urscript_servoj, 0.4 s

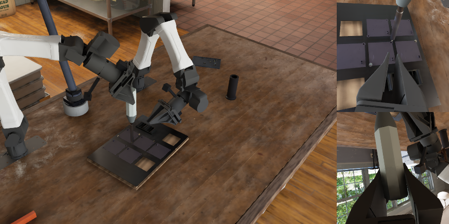R joints 47 -6 101 33 89 0, 338 -2 218, 53 58 -62, -73 68 1, 34. L joints 10 21 117 42 30 90, 350 78 89, -15 -85 -50, -98 17 0, 12. Camera 1034 -653 883, -51 62 -60, 75 66 4
servoj([0.8151, -0.1039, 1.7699, 0.5707, 1.5597, -0.0013]) # right
rq_move(140) # right
servoj([0.1712, 0.3699, 2.0366, 0.7351, 0.5223, 1.5663]) # left
rq_move(215) # left

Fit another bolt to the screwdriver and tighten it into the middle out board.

servoj([0.8151, -0.1040, 1.7955, 0.5388, 1.5597, -0.0006]) # right
rq_move(174) # right
